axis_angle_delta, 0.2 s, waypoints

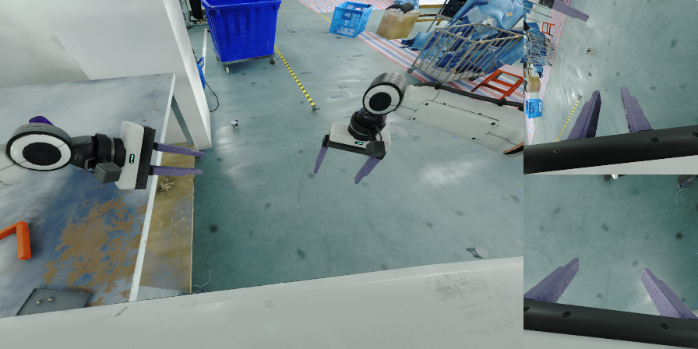R 439 -274 88, 0 0 -100, 40 92 0, 114. L 459 131 166, 35 -68 -65, -64 34 -69, 37. Base. Head -6 54. Camera 143 -8 526, 59 -6 -81, -10 -99 0

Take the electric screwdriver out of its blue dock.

right position: 0.0 0.0 0.0
left position: 1.8 4.6 1.0; rotation: -0.28 0.28 0.92 15.0; gripper: 4.5
base: 0.0 0.0 0.0
